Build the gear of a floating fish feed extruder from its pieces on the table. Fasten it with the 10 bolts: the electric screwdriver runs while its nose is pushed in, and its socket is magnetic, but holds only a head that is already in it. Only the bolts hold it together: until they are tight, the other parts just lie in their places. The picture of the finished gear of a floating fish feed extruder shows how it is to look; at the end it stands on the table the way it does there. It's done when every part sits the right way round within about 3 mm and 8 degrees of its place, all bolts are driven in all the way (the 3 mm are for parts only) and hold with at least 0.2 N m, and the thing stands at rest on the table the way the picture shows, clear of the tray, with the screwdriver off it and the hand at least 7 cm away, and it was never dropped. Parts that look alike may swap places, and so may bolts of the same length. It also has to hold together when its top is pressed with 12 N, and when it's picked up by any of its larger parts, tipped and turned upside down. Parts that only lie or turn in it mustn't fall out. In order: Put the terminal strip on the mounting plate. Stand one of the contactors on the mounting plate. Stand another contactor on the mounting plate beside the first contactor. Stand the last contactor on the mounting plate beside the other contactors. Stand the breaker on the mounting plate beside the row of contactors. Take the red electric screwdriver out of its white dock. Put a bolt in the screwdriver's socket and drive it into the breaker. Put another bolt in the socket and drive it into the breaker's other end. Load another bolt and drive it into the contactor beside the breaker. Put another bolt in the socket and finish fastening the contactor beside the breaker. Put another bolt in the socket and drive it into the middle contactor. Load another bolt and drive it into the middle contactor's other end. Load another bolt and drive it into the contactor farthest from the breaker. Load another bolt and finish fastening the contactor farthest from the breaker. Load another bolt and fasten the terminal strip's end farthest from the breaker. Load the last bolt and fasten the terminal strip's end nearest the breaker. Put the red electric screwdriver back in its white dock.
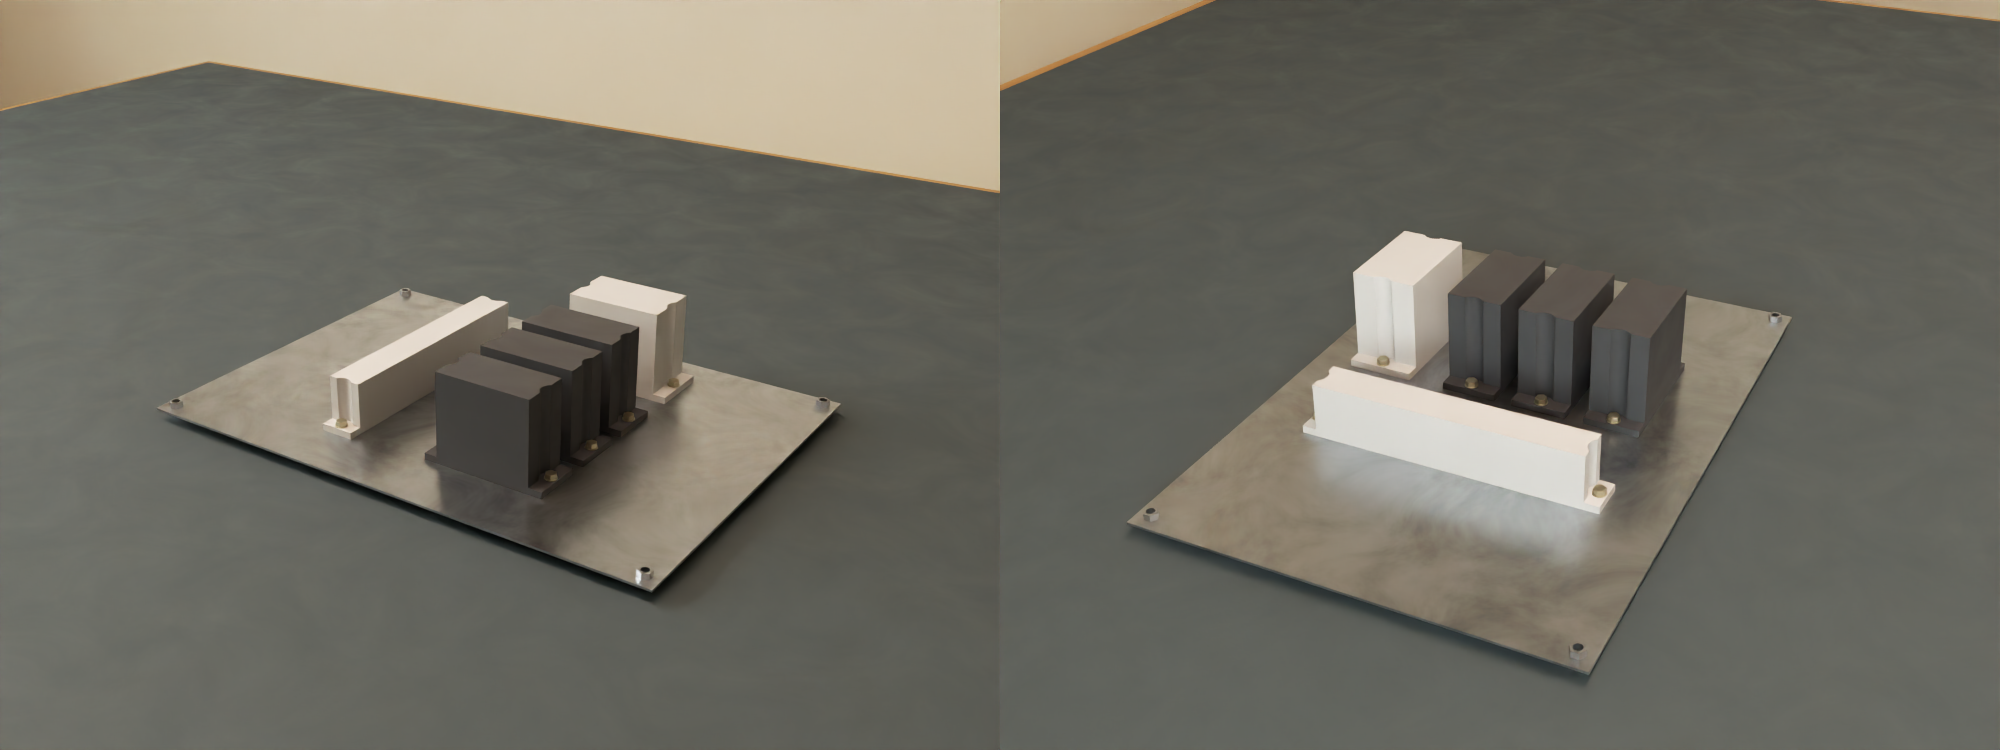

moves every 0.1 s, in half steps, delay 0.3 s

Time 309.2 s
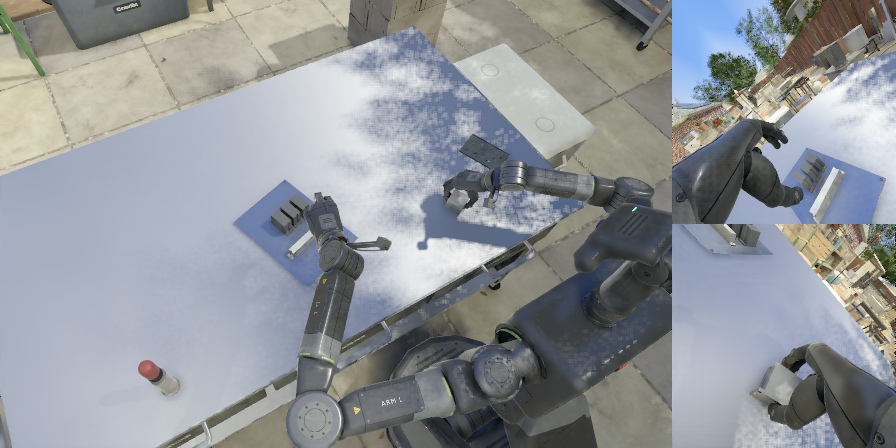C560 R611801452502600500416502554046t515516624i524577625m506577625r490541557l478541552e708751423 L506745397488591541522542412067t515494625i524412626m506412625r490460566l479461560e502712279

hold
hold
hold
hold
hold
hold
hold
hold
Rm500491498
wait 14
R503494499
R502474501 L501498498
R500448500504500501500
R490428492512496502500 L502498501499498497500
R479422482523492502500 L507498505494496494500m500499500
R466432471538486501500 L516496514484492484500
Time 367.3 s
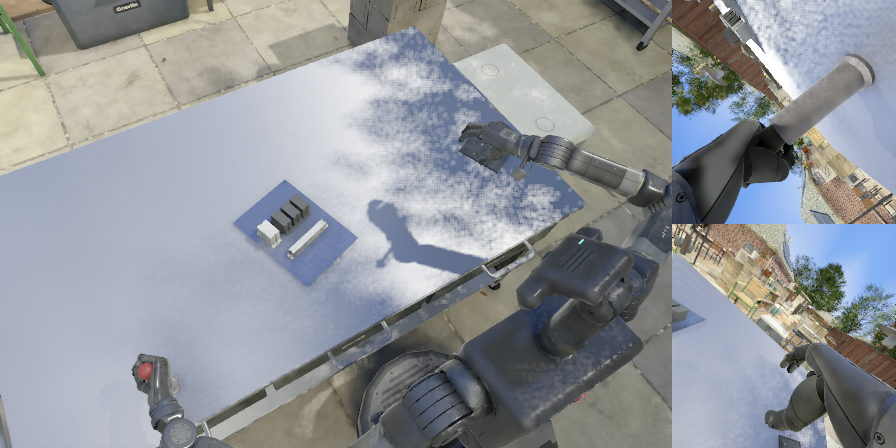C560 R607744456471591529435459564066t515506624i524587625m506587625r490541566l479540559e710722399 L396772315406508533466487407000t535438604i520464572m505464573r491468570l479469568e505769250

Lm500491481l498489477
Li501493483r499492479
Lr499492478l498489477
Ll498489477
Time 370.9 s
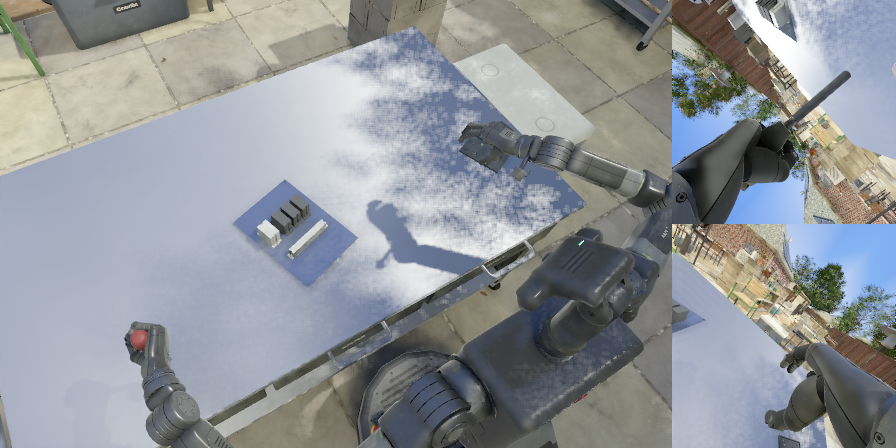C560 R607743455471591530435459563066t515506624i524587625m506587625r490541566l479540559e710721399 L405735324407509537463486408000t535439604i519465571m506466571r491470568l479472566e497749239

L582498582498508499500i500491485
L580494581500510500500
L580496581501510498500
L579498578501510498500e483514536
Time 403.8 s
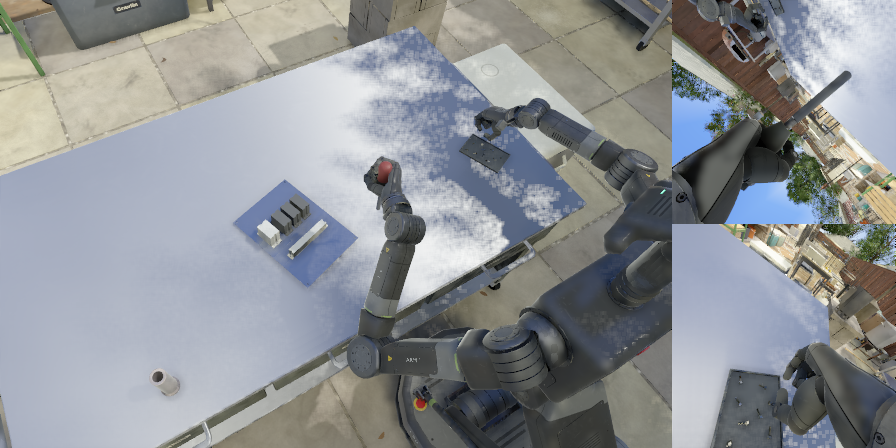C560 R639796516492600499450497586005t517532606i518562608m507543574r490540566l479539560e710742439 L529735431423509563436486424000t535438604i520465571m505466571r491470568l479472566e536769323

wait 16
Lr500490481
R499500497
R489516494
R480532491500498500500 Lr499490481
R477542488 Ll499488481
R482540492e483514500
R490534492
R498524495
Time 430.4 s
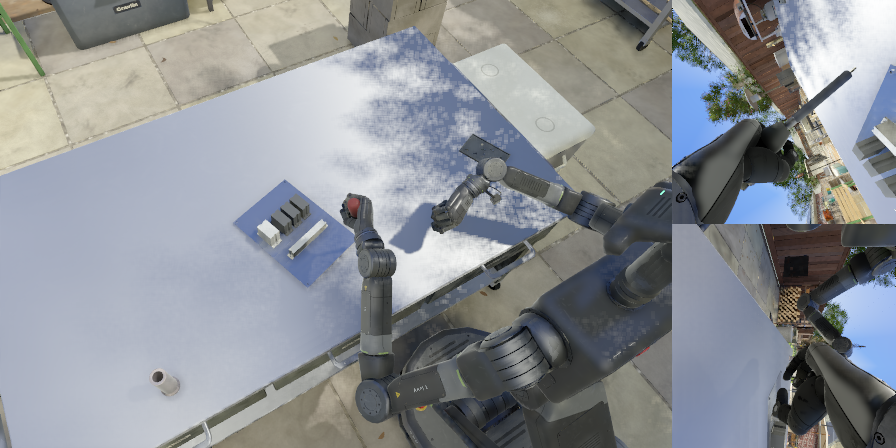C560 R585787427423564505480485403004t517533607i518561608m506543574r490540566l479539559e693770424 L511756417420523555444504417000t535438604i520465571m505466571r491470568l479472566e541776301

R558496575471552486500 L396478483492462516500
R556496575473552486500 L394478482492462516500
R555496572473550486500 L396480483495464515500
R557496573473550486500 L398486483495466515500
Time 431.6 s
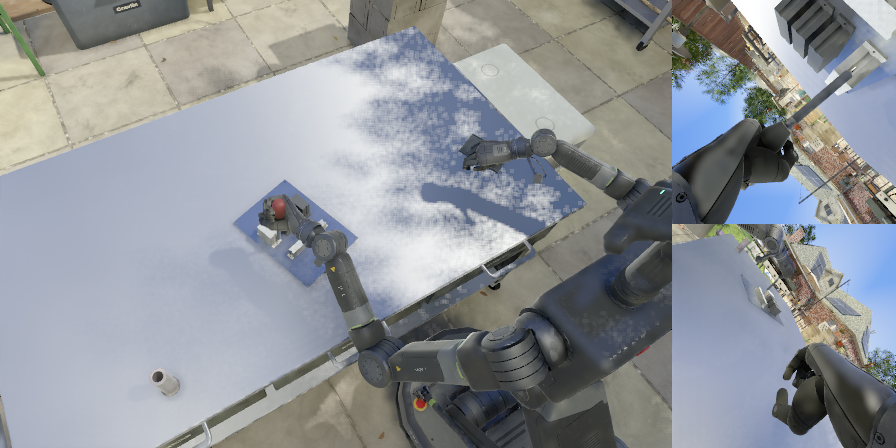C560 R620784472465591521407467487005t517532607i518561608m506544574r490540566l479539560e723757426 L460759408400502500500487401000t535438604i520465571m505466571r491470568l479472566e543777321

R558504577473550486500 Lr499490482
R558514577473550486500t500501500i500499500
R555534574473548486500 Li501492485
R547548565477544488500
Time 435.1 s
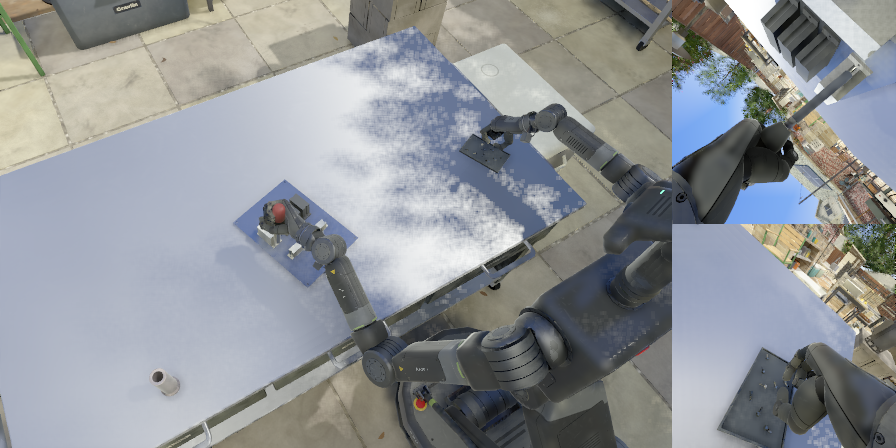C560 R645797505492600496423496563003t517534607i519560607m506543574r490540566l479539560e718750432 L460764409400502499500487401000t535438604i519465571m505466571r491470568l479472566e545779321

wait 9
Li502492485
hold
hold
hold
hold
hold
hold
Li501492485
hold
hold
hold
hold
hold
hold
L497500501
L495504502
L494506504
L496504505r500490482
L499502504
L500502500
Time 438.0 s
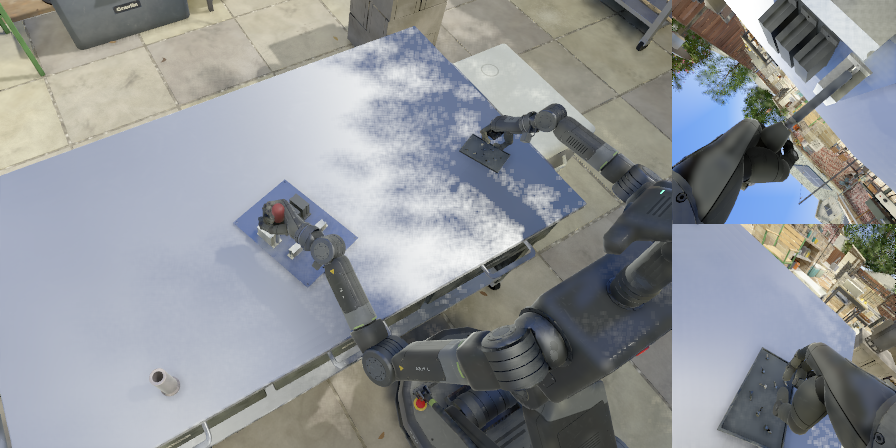C560 R645797505492600496423496563003t517534607i519560607m506543574r490540566l479539560e718750432 L459765409400502499500487401000t535438604i520465571m505466571r491470568l479472566e545779322

hold
L501500498
L501498496r499490483
L503498497501500498500
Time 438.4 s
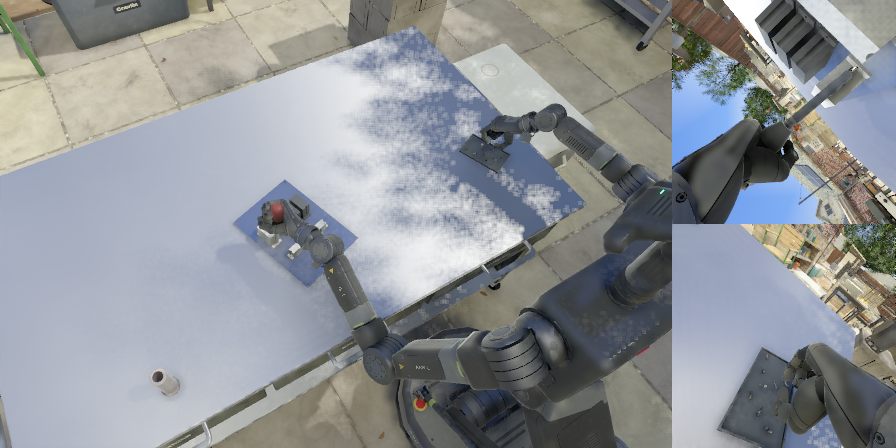C560 R645797505492600496423496563003t517534607i519560607m506543574r490540566l479539560e718750432 L459766410400502499500487401000t535438604i520465571m505466571r492470568l479472566e546779323

L502498501
R501498498 L499498502
L497498501
Lr498490482
L499500496
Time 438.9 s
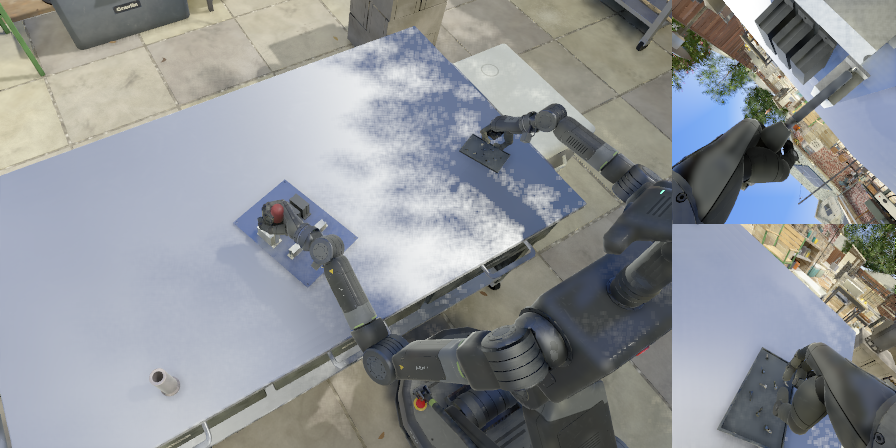C560 R645797505492600496423496563003t517534607i519560607m506543574r490540566l479539560e718750432 L459766410400502499500487401000t535438604i520465571m505466571r492470568l479472566e546779322

Li500491486
L502500494
L504500495
L504500499
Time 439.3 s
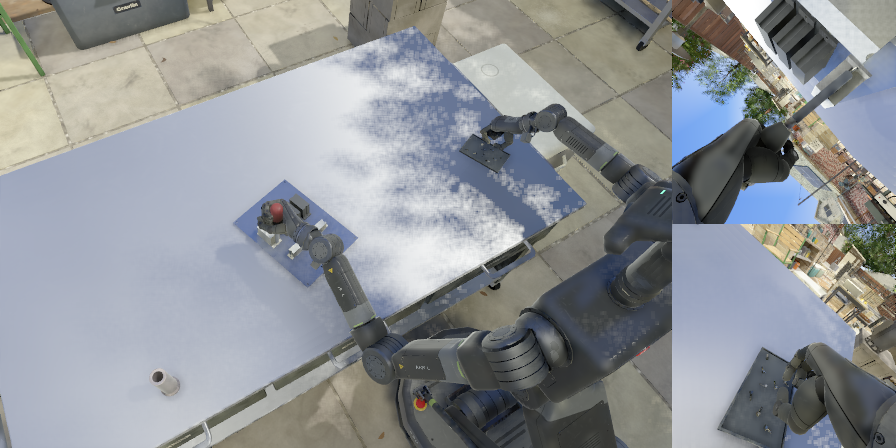C560 R645797505492600496423496563003t517534607i519560607m506543574r490540566l479539560e718750432 L458766410400502500500487401000t535438604i520465571m505466571r491470568l479472566e545778323

L501498503i501492485
L499496504
L497494501r499490483
L497494497
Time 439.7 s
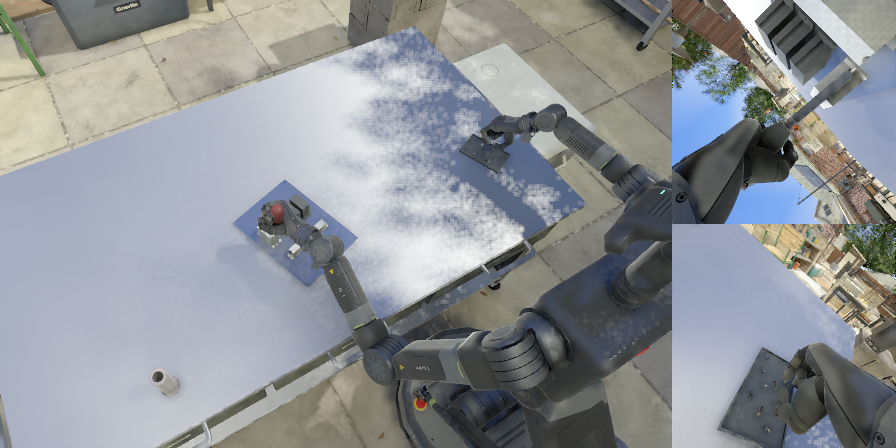C560 R645797505492600496423496563003t517534607i519560607m506543574r490540566l479539560e718750432 L459767410400502499500487401000t535438604i519465571m505466571r491470568l479472566e546779322

L496494494
L498496493
L502498494i502492485
L505498498502500501500
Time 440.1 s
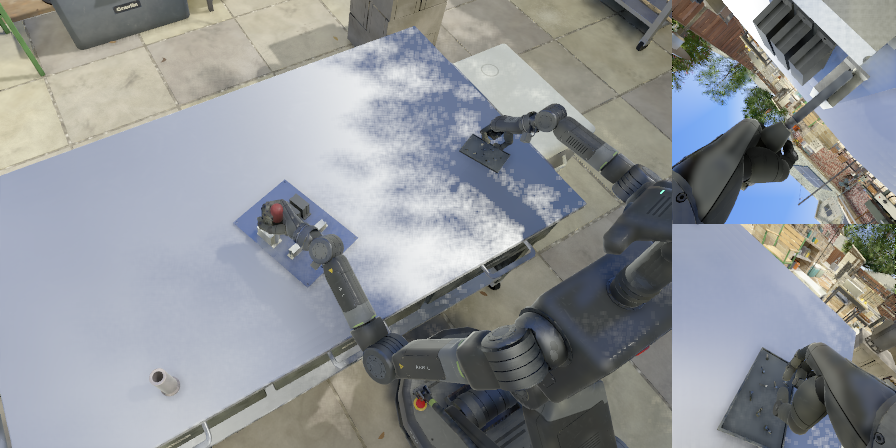C560 R645797505492600496423496563003t517534607i519560607m506543574r490540566l479539560e718750432 L458767410400502500500487401000t535438604i519465571m505466571r491470568l479472566e546778323

hold
L504496501
hold
Li501492485
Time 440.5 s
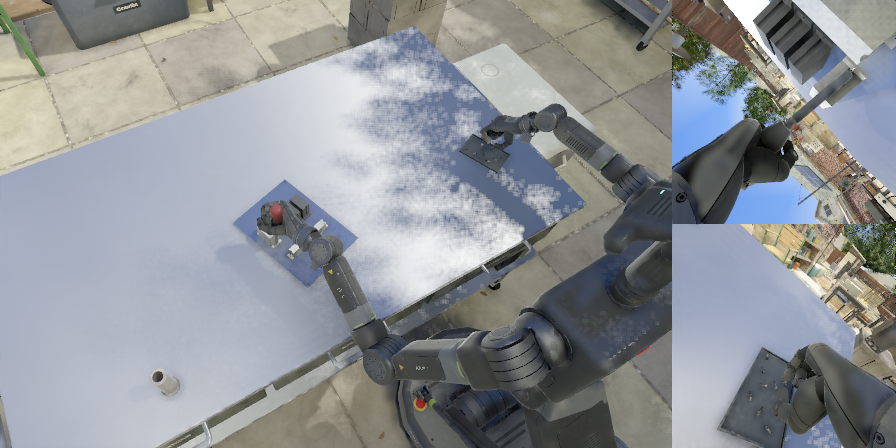C560 R645797505492600496423496563003t517534607i519560607m506543574r490540566l479539560e718750432 L458767410400502500500487401000t535438604i520465571m505466571r491470568l479472566e546779322

hold
hold
hold
L501500498r499490482
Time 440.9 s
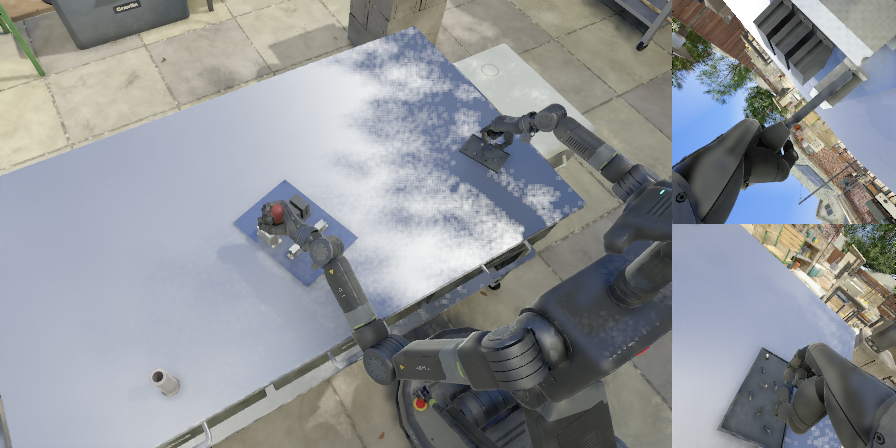C560 R645797505492600496423496563003t517534607i519560607m506543574r490540566l479539560e718750432 L459767410400501500500488401000t535438604i520465571m505466571r491470568l479472566e546779322

L499504497
L498508499
L498508499
L498512499
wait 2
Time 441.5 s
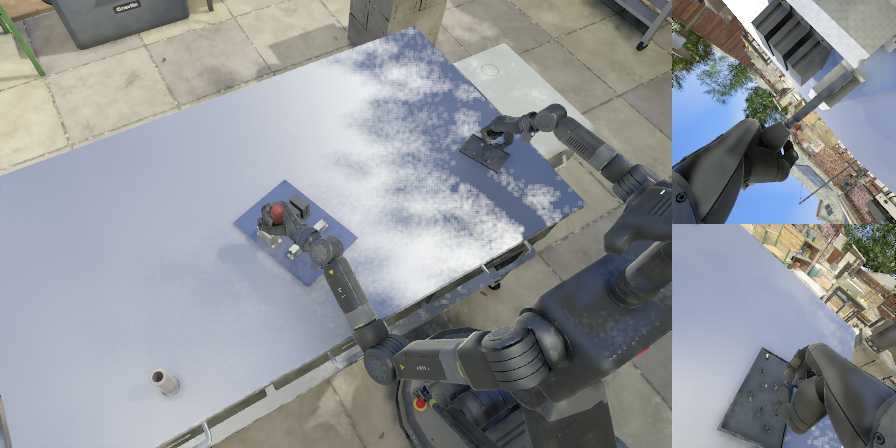C560 R645797505492600496423496563003t517534607i519560607m506543574r490540566l479539560e718750432 L458768410400502500500488401000t535438604i520465571m505466571r491470568l479472566e546779322

L499508497m501489485
hold
hold
L498508499
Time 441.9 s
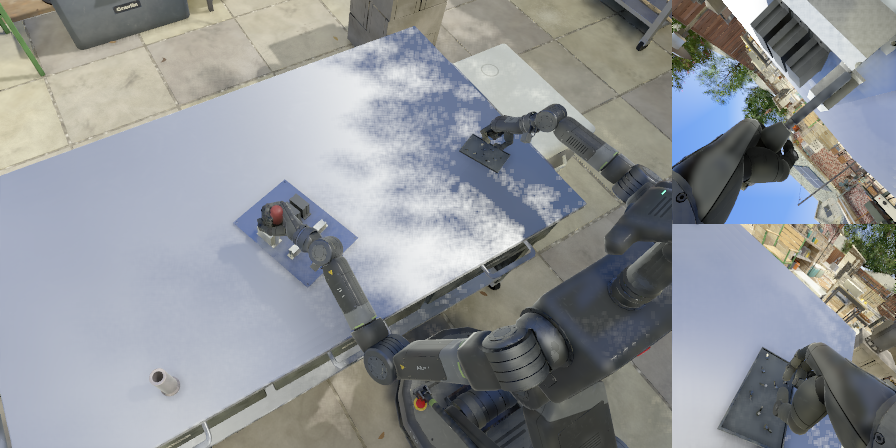C560 R645797505492600496423496563003t517534607i519560607m506543574r490540566l479539560e718750432 L458769410400502500500487401000t535438604i520465571m505466571r491470568l479472566e546779323

L498510499
Lm500489484
hold
L501508498
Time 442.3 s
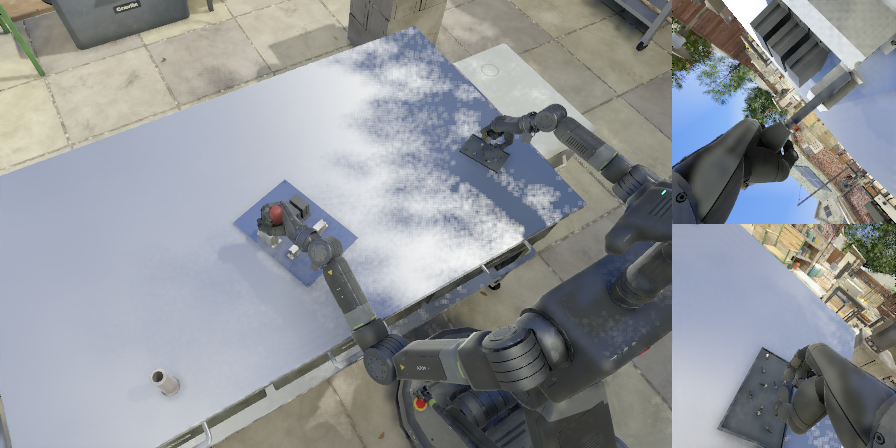C560 R645797505492600496423496563003t517534607i519560607m506543574r490540566l479539560e718750432 L458769410400503500500488401000t535438604i520465571m506466571r491470568l479472566e546779323

hold
L501510498m499489484
hold
Lr500490483
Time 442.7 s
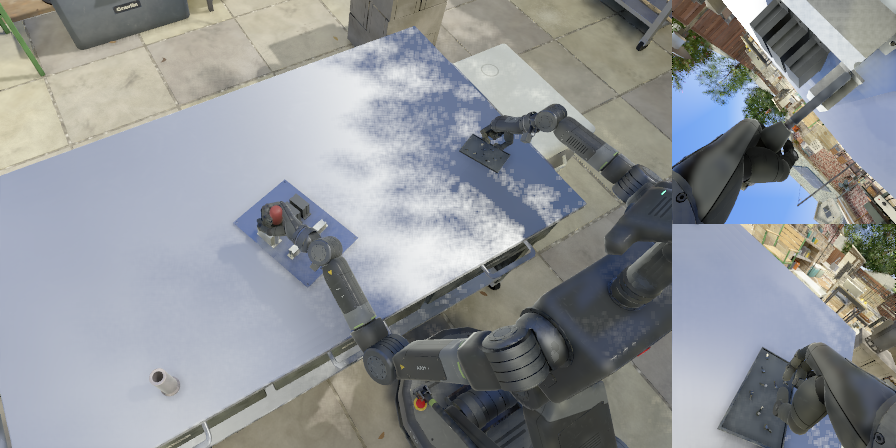C560 R645797505492600496423496563003t517534607i519560607m506543574r490540566l479539560e718750432 L458769410400503500500488401000t535438604i520465571m506466571r491470568l479472566e546779323

hold
L501510498
hold
hold
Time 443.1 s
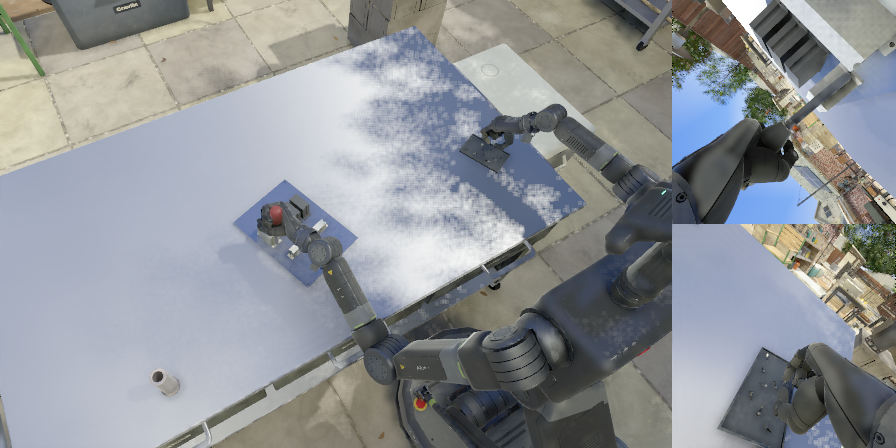C560 R645797505492600496423496563003t517534607i519560607m506543574r490540566l479539560e718750432 L458769410400503500500488401000t535438604i520465571m505466571r491470568l479472566e546779323

L501510498
Lr499490483
hold
Lm500489484
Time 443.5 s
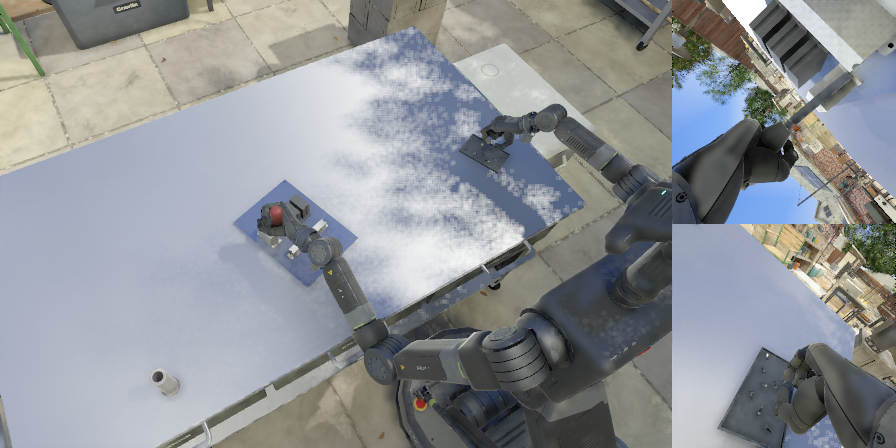C560 R645797505492600496423496563003t517534607i519560607m506543574r490540566l479539560e718750432 L458769410400503500500488401000t535438604i520465571m505466571r492470568l479472566e546779323

L499510497
hold
L501510498
L501510498
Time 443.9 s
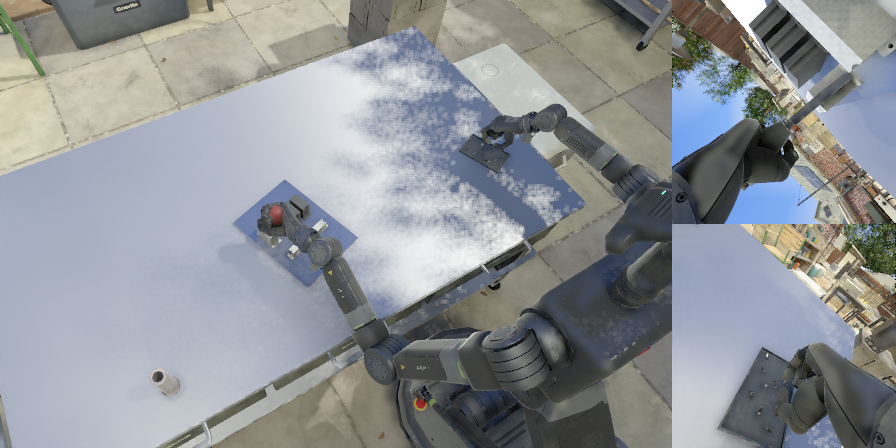C560 R645797505492600496423496563003t517534607i519560607m506543574r490540566l479539560e718750432 L458769410400503500500488401000t535438604i520465571m505466571r491470568l479472566e546779323

hold
hold
hold
L501510498
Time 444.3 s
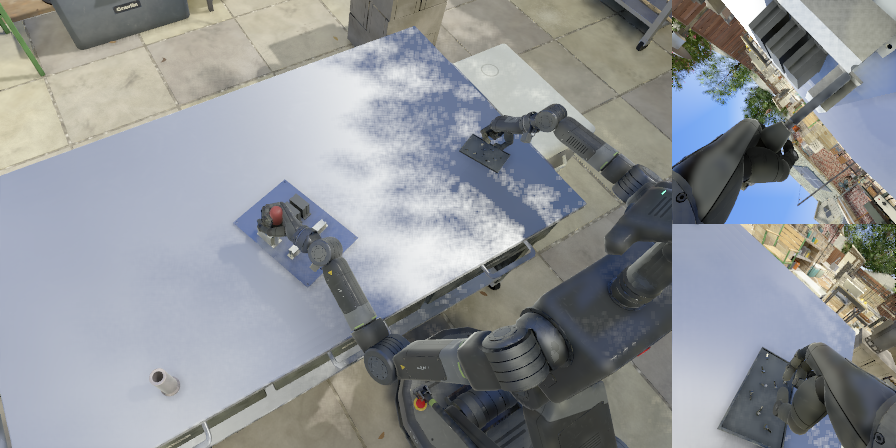C560 R645797505492600496423496563003t517534607i519560607m506543574r490540566l479539560e718750432 L458770410400503500500488401000t535438604i520465571m505466571r491470568l479472566e546779323

hold
hold
hold
L501512498
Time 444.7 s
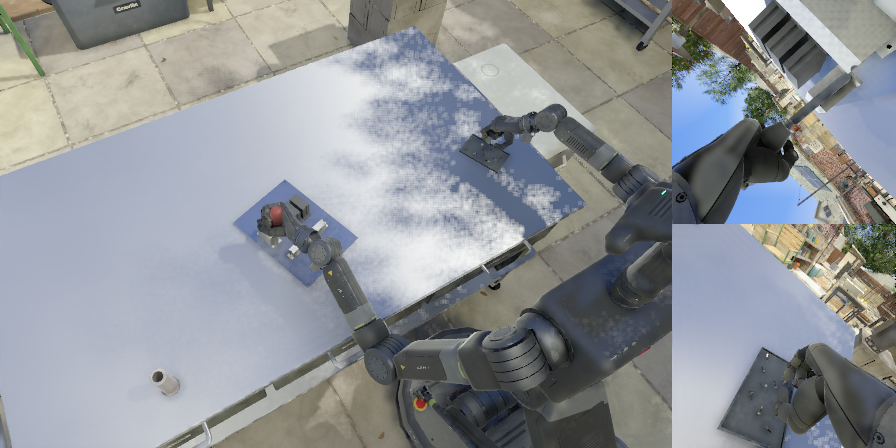C560 R645797505492600496423496563003t517534607i519560607m506543574r490540566l479539560e718750432 L458770410400503500500488401000t535438604i520465571m505466571r491470568l479472566e546779323

hold
L499510497m501489484
Lr498490483
hold
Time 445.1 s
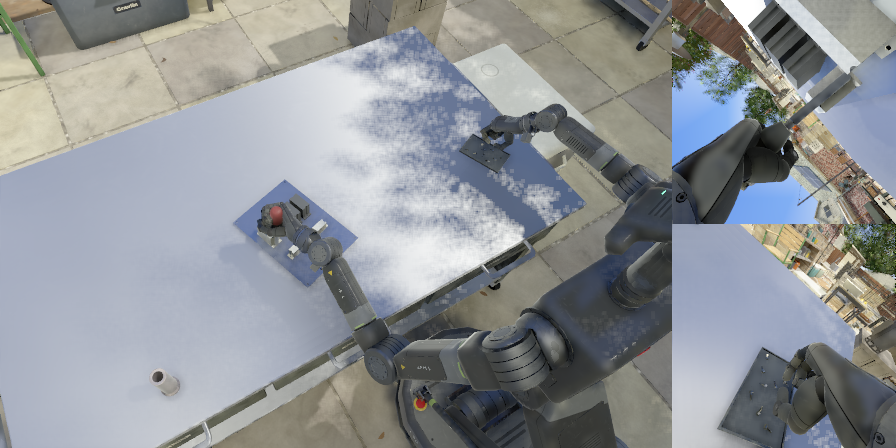C560 R645797505492600496423496563003t517534607i519560607m506543574r490540566l479539560e718750432 L458770410400503500500488401000t535438604i520465571m505466571r491470568l479472566e546779323

L501510498
hold
Lm500489484
hold
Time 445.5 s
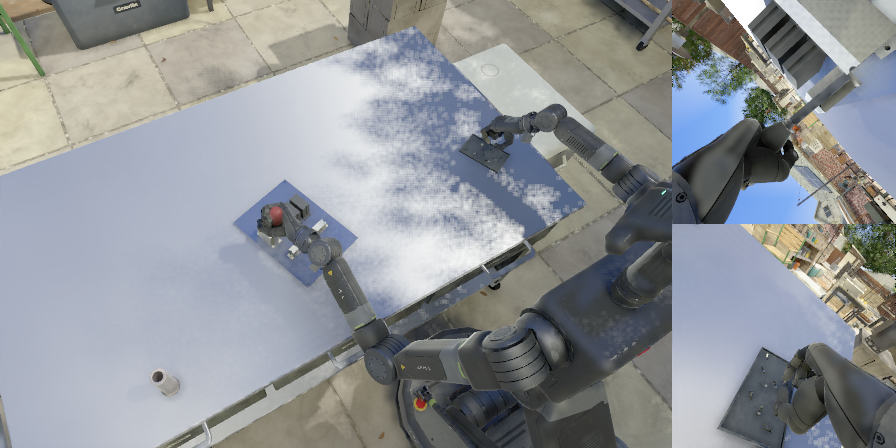C560 R645797505492600496423496563003t517534607i519560607m506543574r490540566l479539560e718750432 L458770410400503500500488401000t535438604i520465571m506466571r491470568l479472566e546779323

Lr499490483
hold
Le479490480
hold
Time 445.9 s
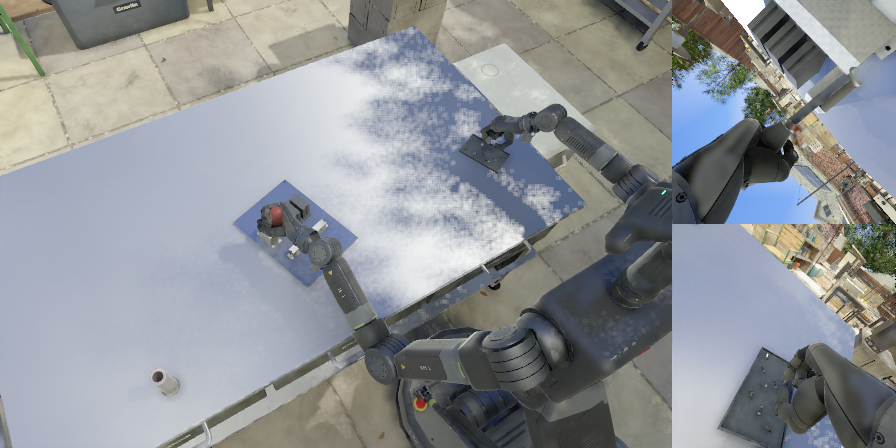C560 R645797505492600496423496563003t517534607i519560607m506543574r490540566l479539560e718750432 L458770410400503500500488401000t535438604i520465571m506466571r491470568l479472566e547779323

hold
Lm499489484
hold
Lr500490483
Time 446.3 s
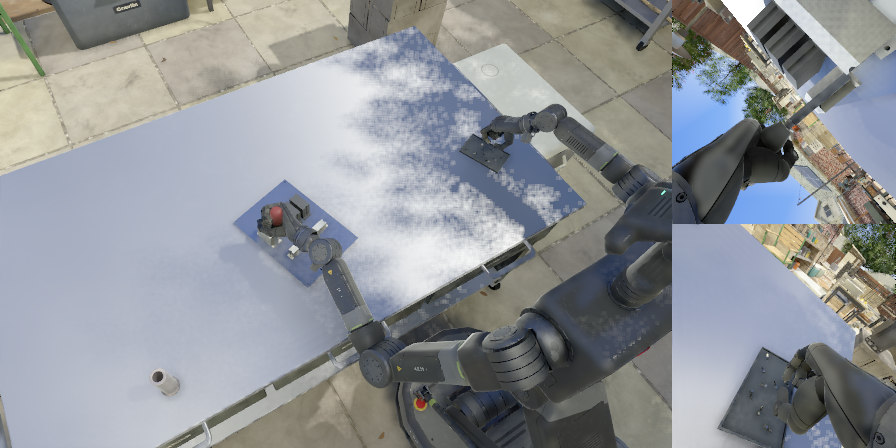C560 R645797505492600496423496563003t517534607i519560607m506543574r490540566l479539560e718751433 L458770410400503500500488401000t535438604i520465571m506466571r491470568l479472566e543777320

hold
hold
hold
hold
hold
Lm500489484
hold
Lr499490483
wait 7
Lm501489485
hold
hold
hold
hold
hold
Lm500489485
hold
hold
hold
Lm499489484
hold
hold
hold
Ll499487483
hold
hold
hold
Ll498488482
Lm500489484
hold
hold
hold
hold
hold
hold
Lm501489484
hold
hold
Lr498490482
hold
hold
hold
R497502497 L501506498m500490484
R492514493500502500500 L501494498r499490483
R483528488500504500500 L501478496500500500500
R480536485500504500500 L507462492l499488481
R482534485501504498500 L510440489
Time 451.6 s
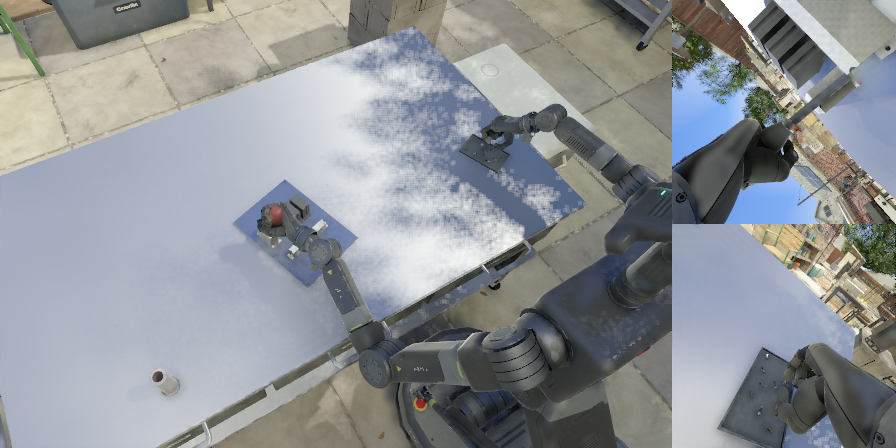C560 R645797505492600496423496563003t517534607i519560607m506543574r490540566l479539560e718751432 L458770410400503500500488401000t535438604i520465571m506466571r491470568l479471566e543777320

R491530488 L513428488
R498522495500502500500 L510422491m499489484
R501516498 L506430494
R501510498 L503444497r499490483
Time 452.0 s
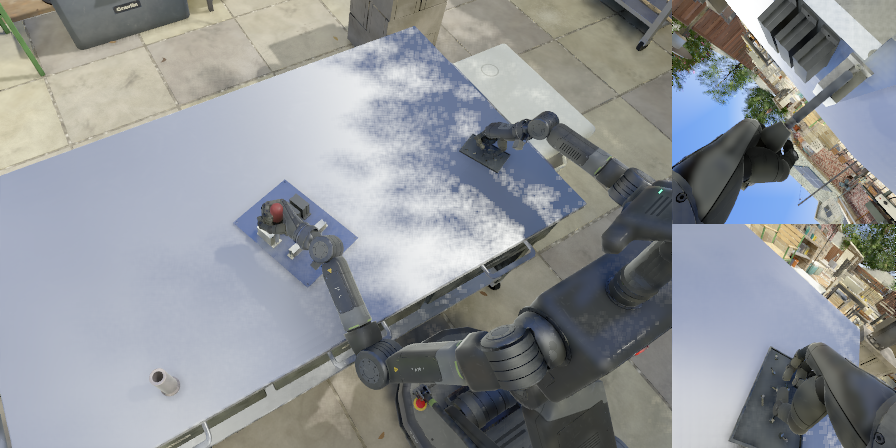C560 R641803502492600496424497565003t517534607i519560607m506543574r490540566l479539560e716754431 L459764409400502500500488401000t535438604i520465571m506466571r491470568l479471566e541775318

R501506498 L501470498
L501484498
L501498498501500498500
hold
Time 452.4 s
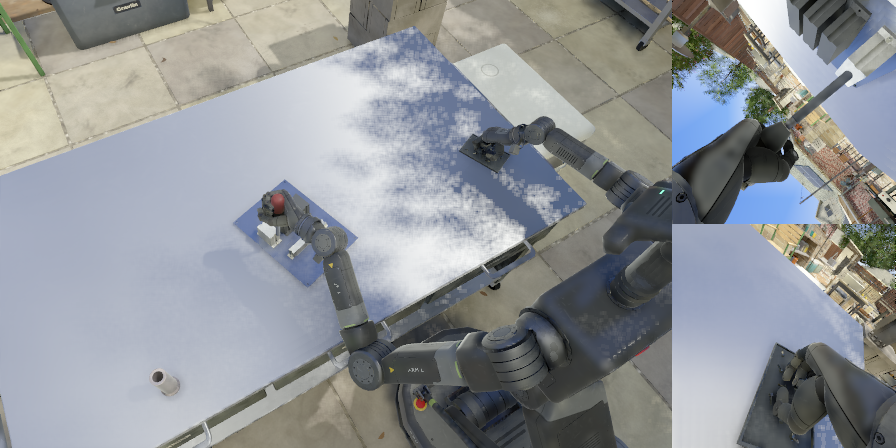C560 R641807502492600496425497566003t517534607i519560607m506543574r490540566l479539560e715755431 L460751408400502500500488401000t535438604i520465571m505466571r491470568l479472566e536771318

hold
hold
L503496499
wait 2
Lm500490484
R501500498t501500500 Lr500490482
R501502498
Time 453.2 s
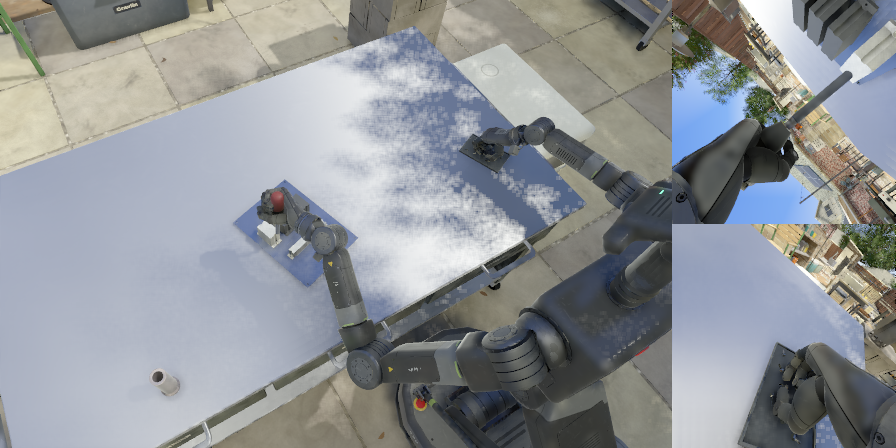C560 R641808502492600496425497566002t517534606i519560607m506543574r490540566l479539560e715755431 L460750408400502500500488401000t535438604i520465571m505466571r491470568l479472566e536771318

Rt500504500i500496500
hold
Ri500495500
Ri500495500
Rt500501500i501495500 Lr499490483
hold
Rt500503500
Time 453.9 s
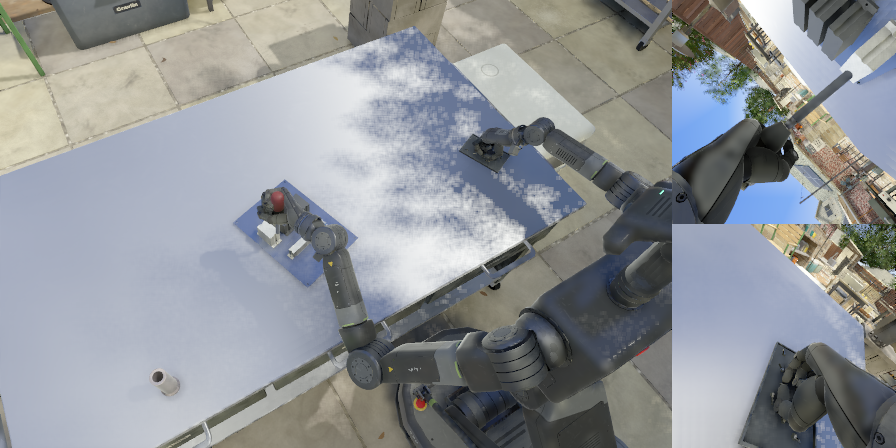C560 R641808502492600496425497566000t517538606i519556608m506543574r490540566l479539560e715755431 L460750408400502500500488401000t535438604i520465571m505466571r492470568l479472566e536771318

Rt500499500
Rt500502499i500497499m500500498r500500498l500500499
R503502499i500497498m500500497r500500497l500500497
Rt501503498i501497498m500500497l501500497
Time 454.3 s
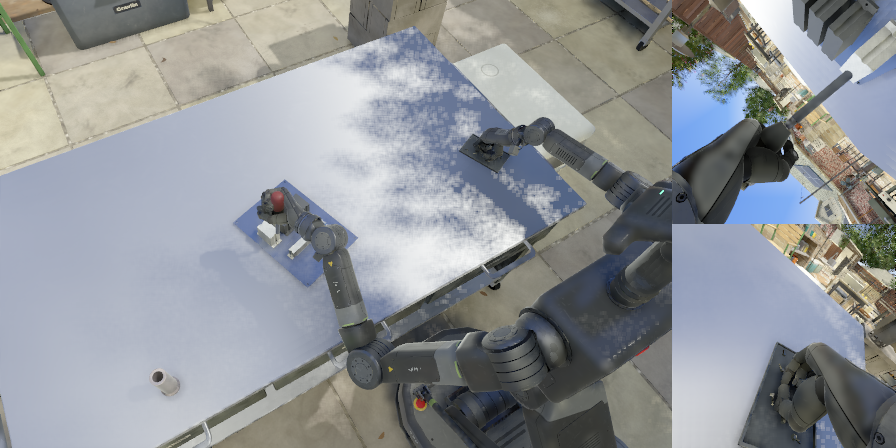C560 R641808502492600496425497566000t517539606i519552608m506543574r490540566l479539560e715755431 L460750408400502500500488401000t535438604i520465571m505466571r491470568l479472566e536771318

Ri501497498m500500497r500500497
Rt501504498m500500497r500500497l501501498 Lr498490483
Ri500496498m500500497r500500497l500500498
Rm500500497r500500497l500500498
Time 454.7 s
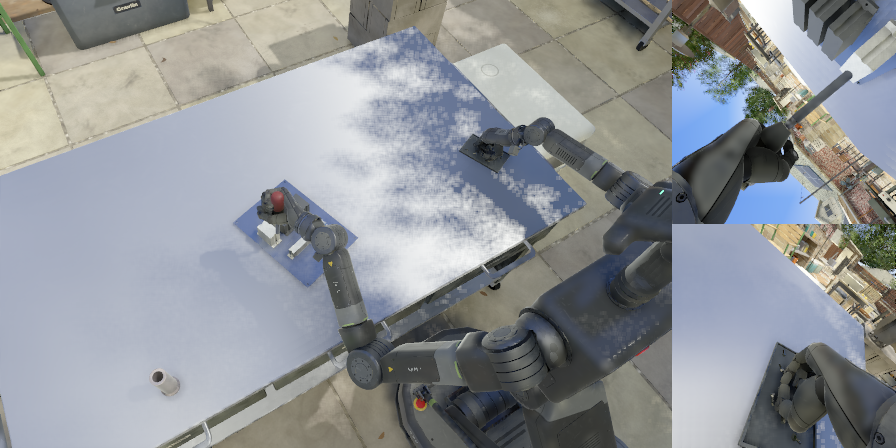C560 R641808502492600496425497566000t517539606i519552607m506543571r490540563l479539557e715755431 L460750408400502500500488401000t535438604i520465571m505466571r491470568l479472566e536771318

Rm500500497r500500497l500500498
Rm500500497l500501498 Ll498488482
Rm500500497r500501498l500501498e486528487
Rm500501498
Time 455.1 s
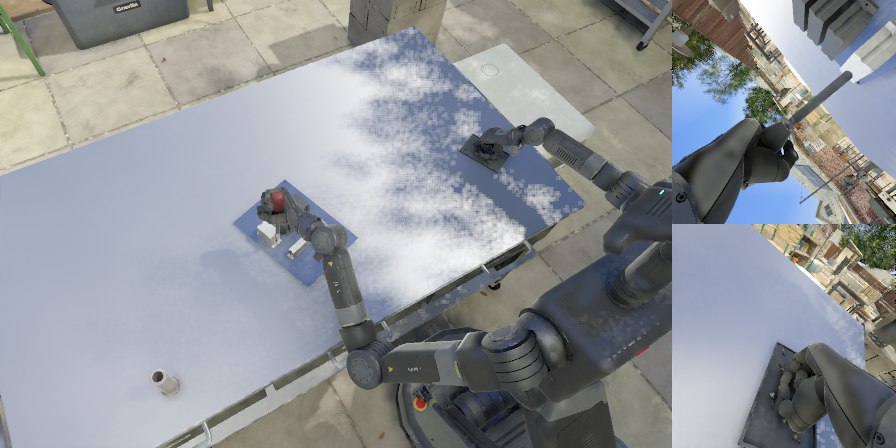C560 R641808502492600496425497566000t518539605i519552607m506543568r490540560l479539555e715755431 L460750408400502500500488401000t535438604i520465571m505466571r491470568l479472566e536771318

R501494496m500501498l500501499 L501498498
R499482496r499501499l500501499 Lr499490483
R492466487506492502500m500501499 L501498498
R481452470513480507500r499501499l500501499
